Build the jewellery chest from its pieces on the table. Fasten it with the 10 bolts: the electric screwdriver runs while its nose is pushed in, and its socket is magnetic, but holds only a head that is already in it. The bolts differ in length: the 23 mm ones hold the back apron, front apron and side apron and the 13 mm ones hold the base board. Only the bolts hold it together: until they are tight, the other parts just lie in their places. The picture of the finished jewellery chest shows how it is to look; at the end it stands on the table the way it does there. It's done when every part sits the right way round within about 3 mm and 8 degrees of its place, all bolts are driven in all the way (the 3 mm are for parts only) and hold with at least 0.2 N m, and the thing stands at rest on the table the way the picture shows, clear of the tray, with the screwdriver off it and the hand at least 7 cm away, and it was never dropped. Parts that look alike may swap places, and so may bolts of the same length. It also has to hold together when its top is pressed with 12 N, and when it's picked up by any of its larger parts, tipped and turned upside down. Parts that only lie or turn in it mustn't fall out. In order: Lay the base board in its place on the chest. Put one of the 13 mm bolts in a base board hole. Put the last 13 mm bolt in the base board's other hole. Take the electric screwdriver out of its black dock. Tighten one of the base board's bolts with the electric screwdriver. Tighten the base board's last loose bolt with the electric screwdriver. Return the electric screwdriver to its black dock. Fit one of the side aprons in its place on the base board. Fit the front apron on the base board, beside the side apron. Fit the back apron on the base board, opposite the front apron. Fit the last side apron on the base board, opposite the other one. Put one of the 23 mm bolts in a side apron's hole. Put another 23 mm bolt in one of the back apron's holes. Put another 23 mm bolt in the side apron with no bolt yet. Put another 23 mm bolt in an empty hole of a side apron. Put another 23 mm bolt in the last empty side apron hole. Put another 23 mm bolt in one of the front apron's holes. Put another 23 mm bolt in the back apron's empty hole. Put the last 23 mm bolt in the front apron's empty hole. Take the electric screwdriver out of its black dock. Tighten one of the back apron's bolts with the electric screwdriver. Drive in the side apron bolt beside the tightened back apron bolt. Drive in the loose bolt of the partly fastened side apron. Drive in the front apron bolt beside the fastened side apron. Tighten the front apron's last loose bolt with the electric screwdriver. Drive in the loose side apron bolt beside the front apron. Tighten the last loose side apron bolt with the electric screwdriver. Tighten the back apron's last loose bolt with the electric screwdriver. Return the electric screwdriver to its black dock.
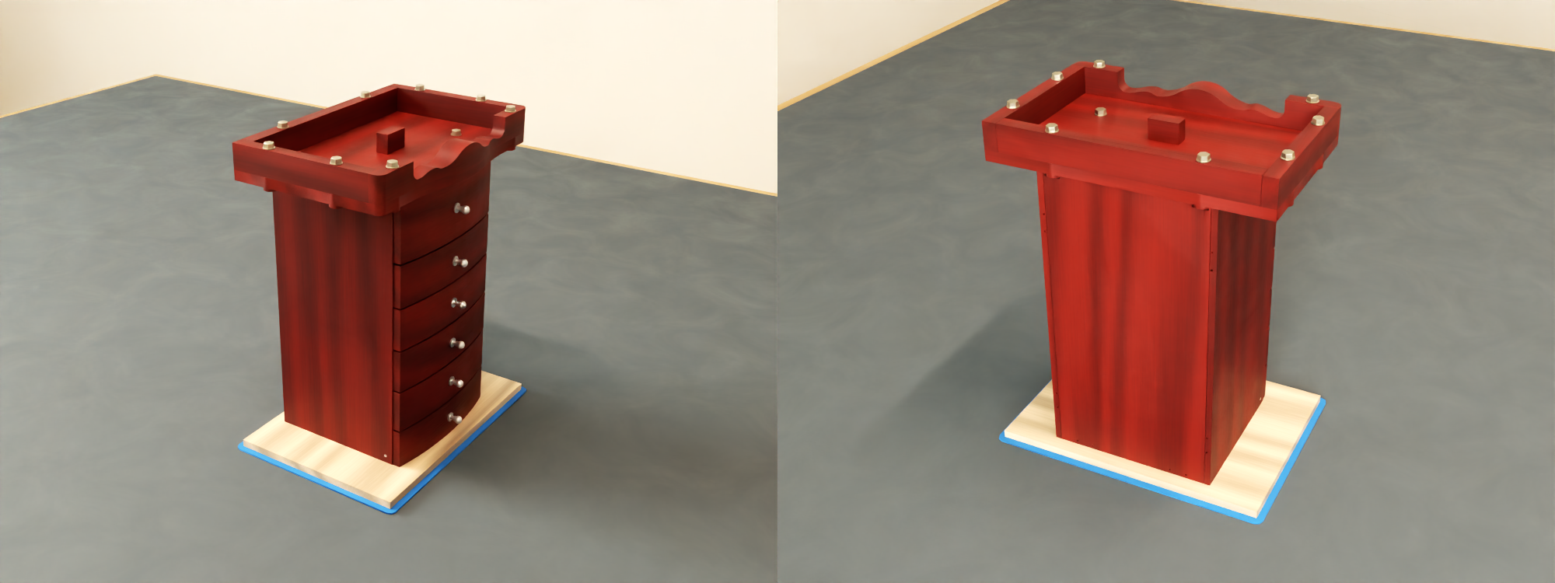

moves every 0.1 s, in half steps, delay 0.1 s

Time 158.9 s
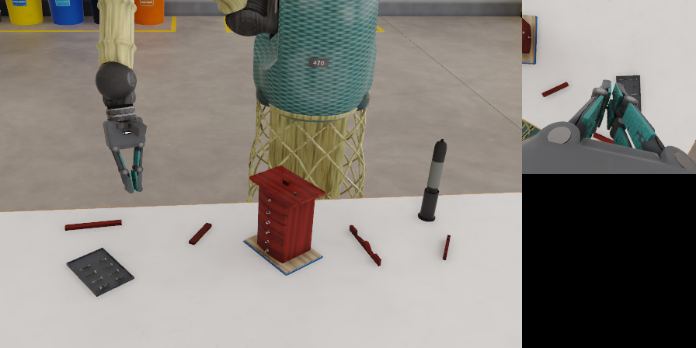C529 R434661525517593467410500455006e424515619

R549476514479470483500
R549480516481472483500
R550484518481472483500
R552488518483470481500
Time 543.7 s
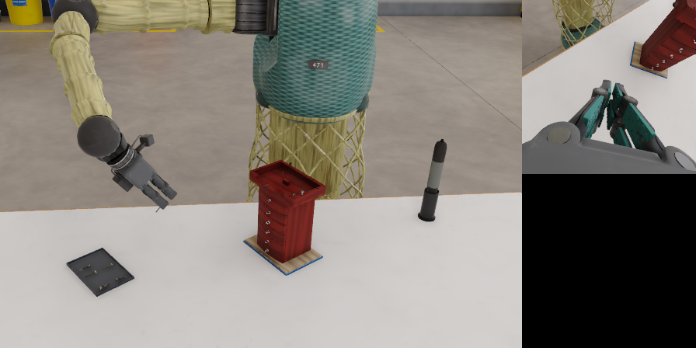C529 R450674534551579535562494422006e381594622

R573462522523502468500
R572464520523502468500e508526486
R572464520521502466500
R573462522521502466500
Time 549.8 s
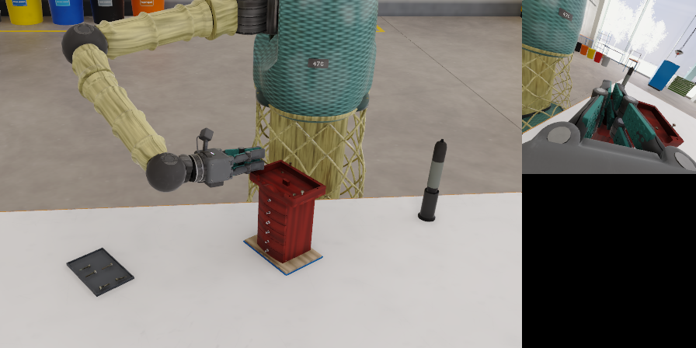C529 R501657549584510553554490416006e388610611

hold
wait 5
R502498500500500500514
R502498500500500500507
hold
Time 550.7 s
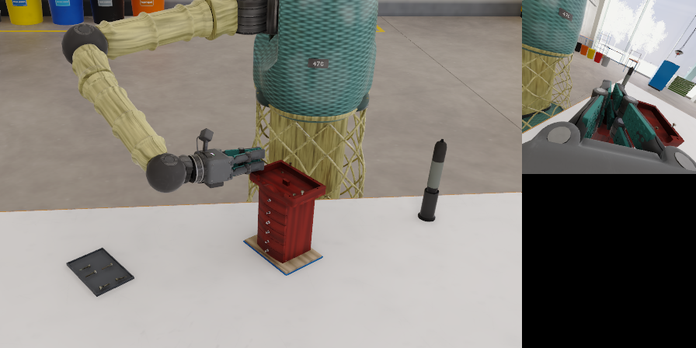C529 R501657549584510553554490416006e388610611

R500498502
hold
hold
hold
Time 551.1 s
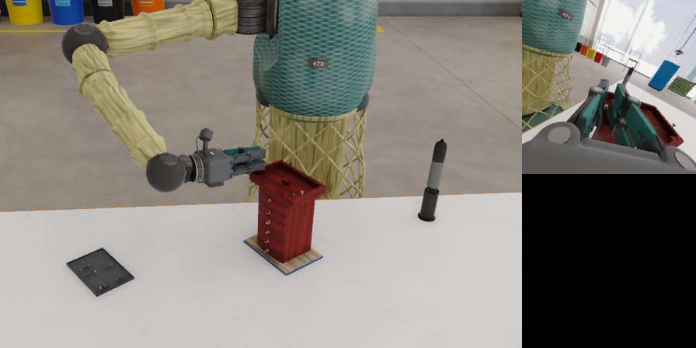C529 R501656549584510553554490416013e388610611

hold
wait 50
R495492497
R486480492
R471480485499500504500
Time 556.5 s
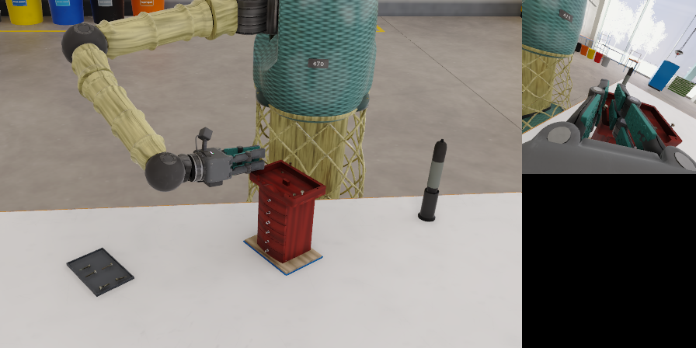C529 R500655548584510553554490416013e388610611

R454494479493500509500
R441512478489500518500
R435526477484500527500
R435536477481498530500
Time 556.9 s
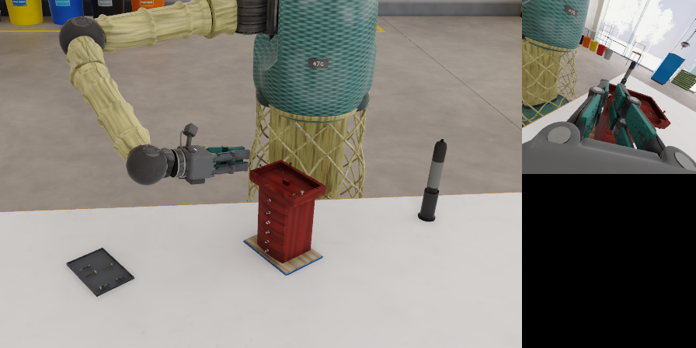C529 R490655544583521552554491416013e386606613

R437540476479498532500
R437540476479498534500
R437540478479498534500
R437540478477498534500e494482511
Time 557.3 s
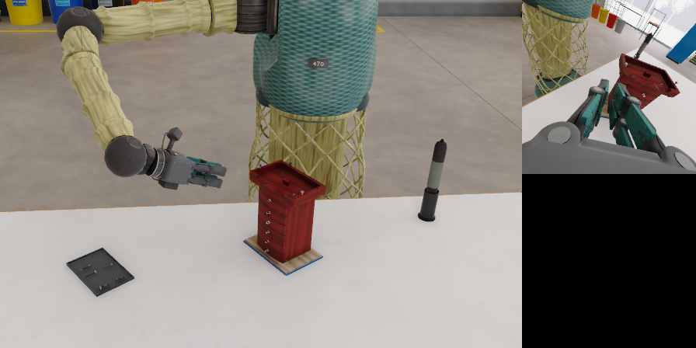C529 R476664539575547547557492418013e385600615

R435540477477498534500
R437538476479500532500
R439538476479500532500
R439542476479498534500
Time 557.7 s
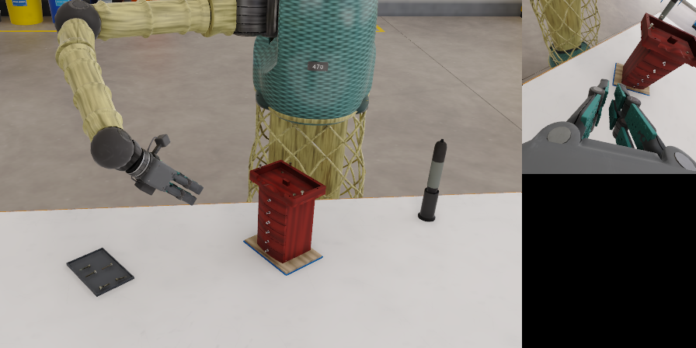C529 R461673533561569539559493420013e384596617

R437542474479498534500
R437542476479498532500
R437542476477500534500e493490509
R439540476477500534500
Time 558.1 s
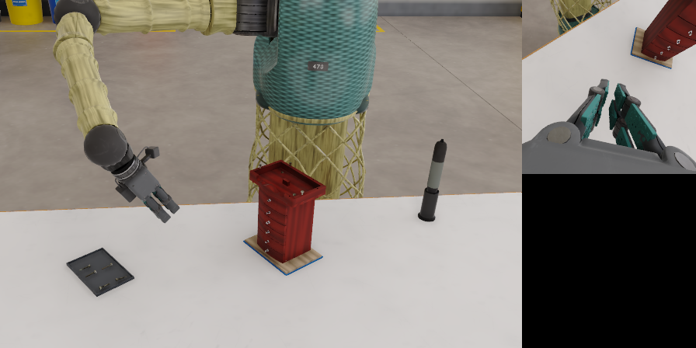C529 R447682528542587527561495421013e383593618

R439540478477498532500
R440544480477498532500
R437544478477500534500
R439544476479500532500e498500502
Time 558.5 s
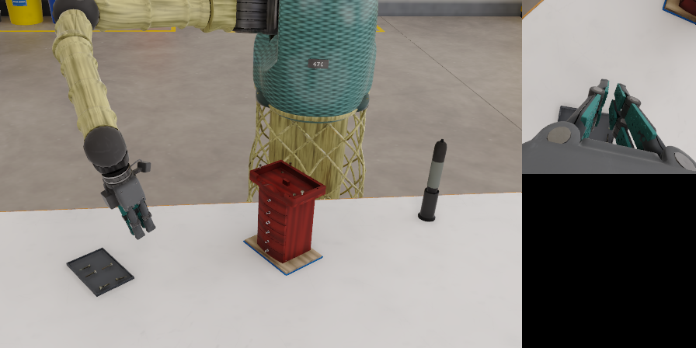C529 R434691523520597513563497422013e382591620

R443548477481498530500
R453550484486498523500
R470548489492500512500
R485540494495500505500
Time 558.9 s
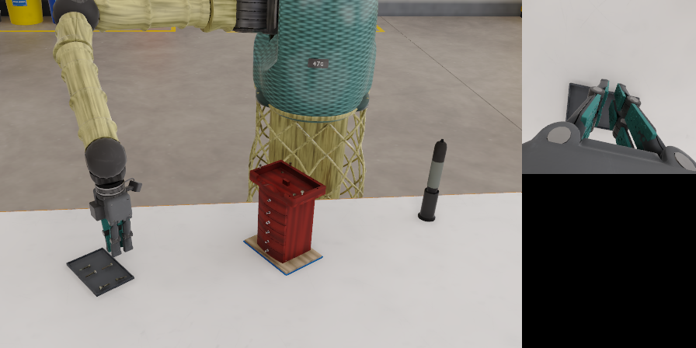C529 R422701519502600501564500423013e382591619

R495530497
R502516500
R504506501
R502500502
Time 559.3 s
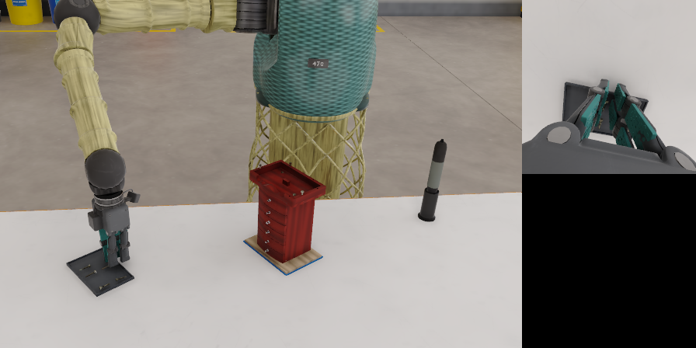C529 R421707518500600500564500423013e383593618

hold
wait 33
R502500500
R502502502500500502500
R502502502
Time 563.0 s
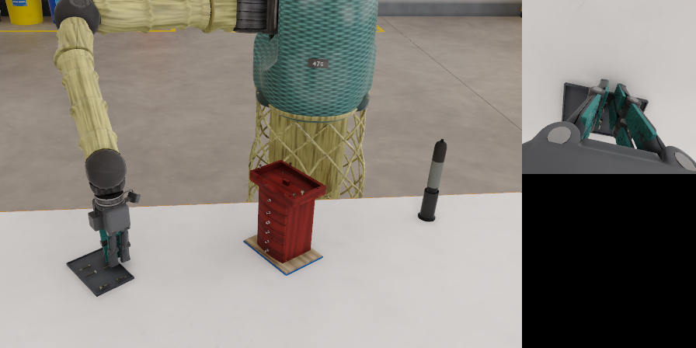C529 R421707518500600500564500423013e383593618

R502502502e498508500
R500504500
R500504500
R502504500
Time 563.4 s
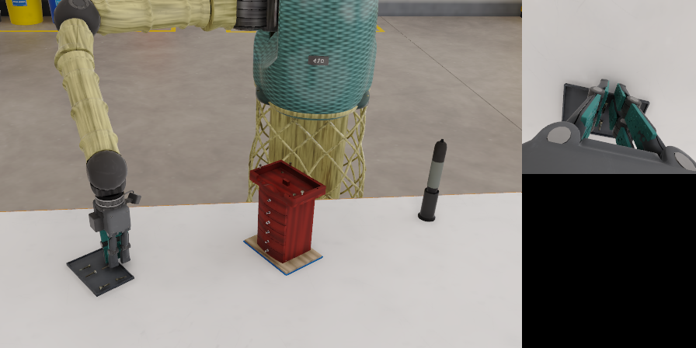C529 R421708518500600500564500423013e383594617

R502502500
R502502502
R502504502
R500504500
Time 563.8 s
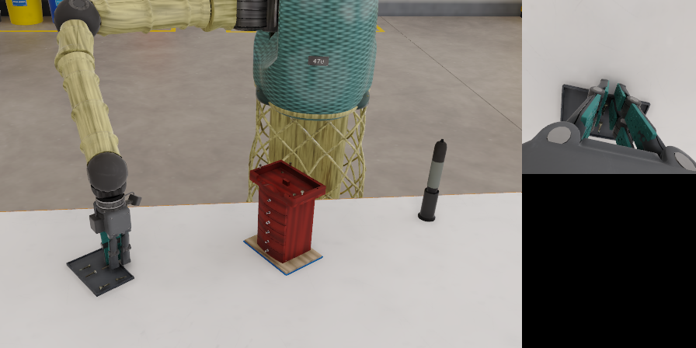C529 R421709518500600500564500423013e383594617

R500504500
R502500500
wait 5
R500498502500500500487
R500500502
hold
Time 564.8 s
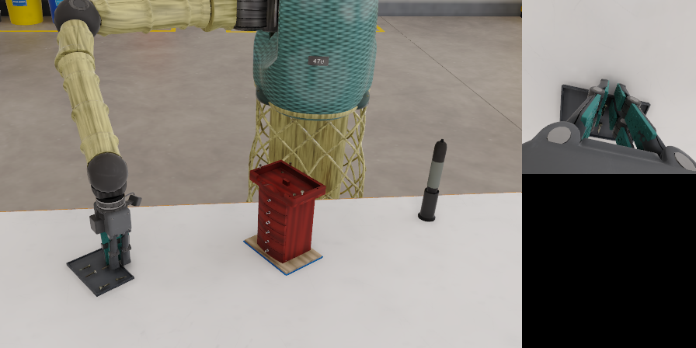C529 R421709518500600500564500423013e383594617

hold
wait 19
R502496500
R504484499
R508466501502500500500
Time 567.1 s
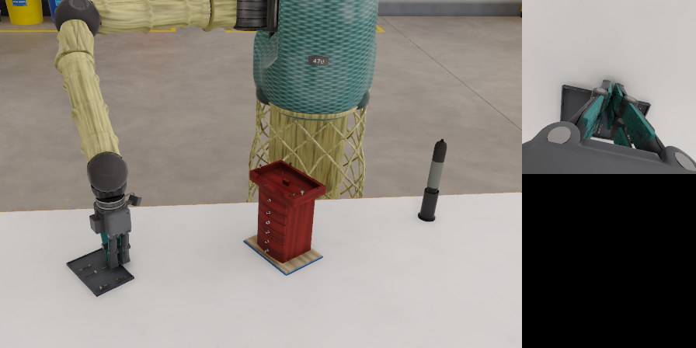C529 R421709518500600500564500423006e383594617

R518448501504500497500
R529438503505502493500
R541426503510502486500e499482504
R549416504517500481500
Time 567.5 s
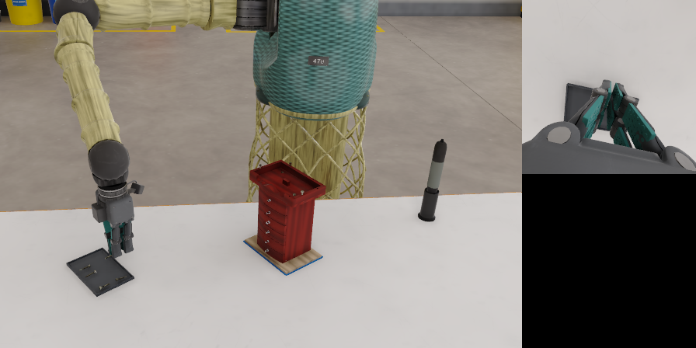C529 R424700519502600502563500422006e383590618

R553410503522500476500
R557408502524500474500e512488486
R558410504524502472500
R560410506524502472500
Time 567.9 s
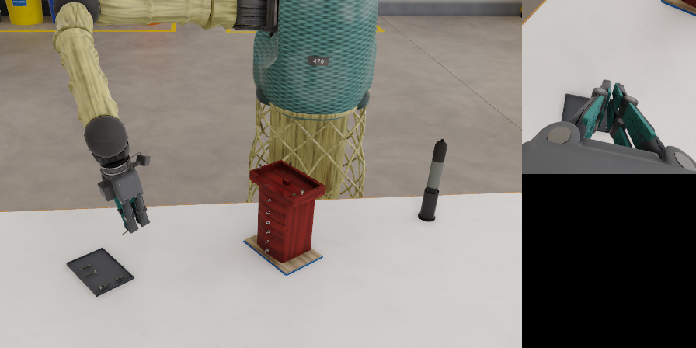C529 R435681519518597515563500422006e384586617

R564412505526500471500
R572416504526500471500e520498472
R580426503524502472500
R584436504523502470500
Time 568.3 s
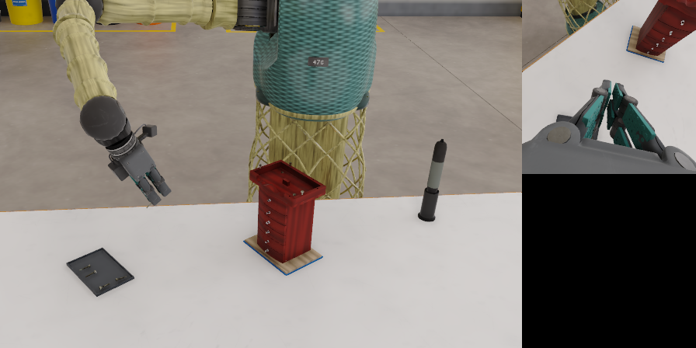C529 R449662521538587531562501422006e387584613

R592444505523502470500
R598454506523500470500
R605468506524500472500e528526463
R607480506524502472500
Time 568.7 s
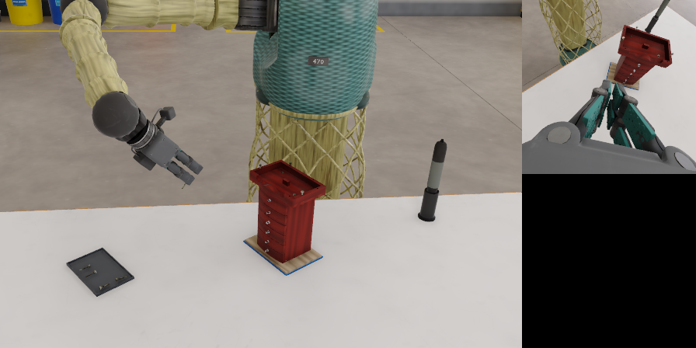C529 R468650522555572544562501421006e393584606

R605490506523502470500
R607496506523502470500
R609500506523504470500
R610500505523504470500e536552463
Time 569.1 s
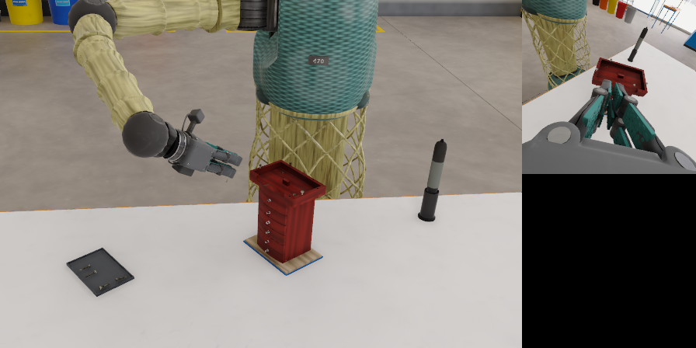C529 R490647523568550554561502421006e400591597

R609500506521502470500
R606498504521502470500
R604496505520502472500
R601502507518502477500
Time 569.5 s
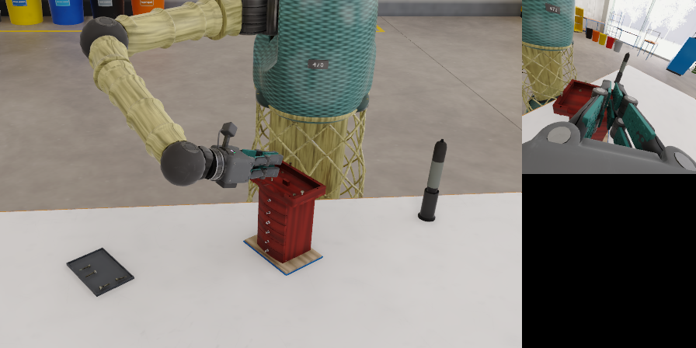C529 R513646524576526559561501421006e408601589

R588506505513502484500e536544476
R569512502507502491500
R547518502503502495500
R527520502
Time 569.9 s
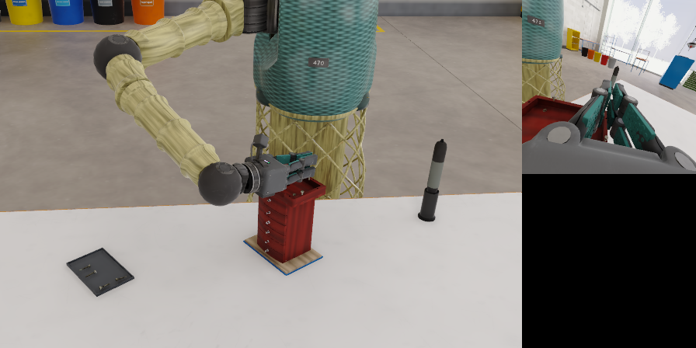C529 R531647525579511561561501421006e417609583

R511518502
R502512502
R500506500
R502502500
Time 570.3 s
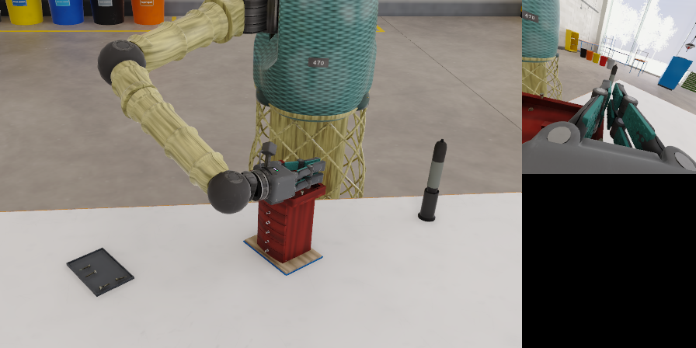C529 R534651525579509560560502420006e418612582

hold
hold
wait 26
R500504502
R500506502
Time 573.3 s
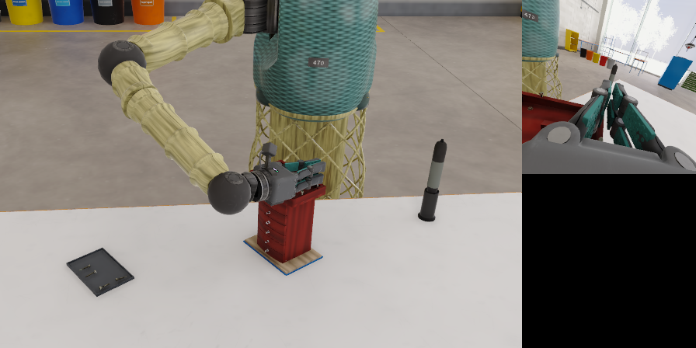C529 R535651525579510560560502420006e419612582

R502504500
R502502500
R502502502
R500502502
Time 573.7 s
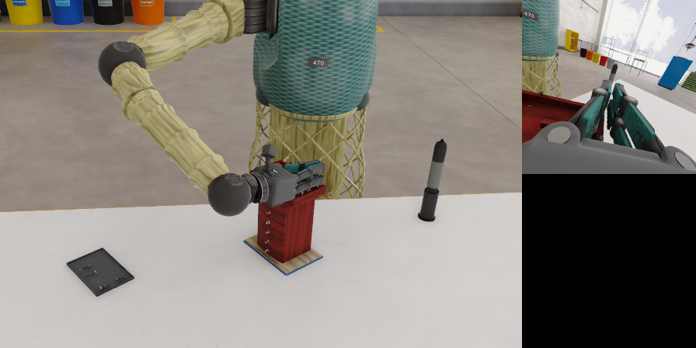C529 R535652525579510560560502420006e419612582

R500502500
R500504500
hold
R502504502
